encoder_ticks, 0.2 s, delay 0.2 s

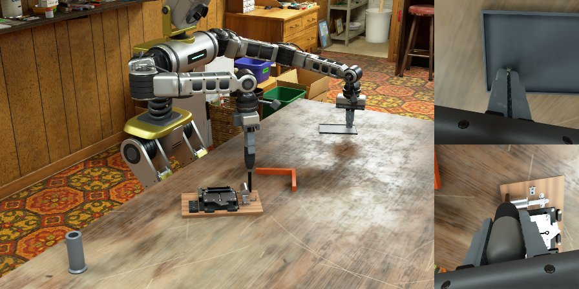R joints 101 54 -99 97 -84 85 2, 474 -264 164, 5 4 -100, 65 -76 0, 32. L joints 67 48 -71 53 -105 83 -73, 531 446 15, 0 3 -100, -97 -24 0, 2. Torso joints 349. Base. Camera 1278 -1694 853, -50 78 -38, 84 53 -2
3197,2663,916,3149,1096,3014,2065,32,2814,2599,1237,2647,859,2988,1214,2,349,0,0,2048

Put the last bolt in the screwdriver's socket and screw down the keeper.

3190,2663,913,3148,1092,3007,2072,0,2814,2596,1236,2643,858,2988,1212,0,349,0,0,2048
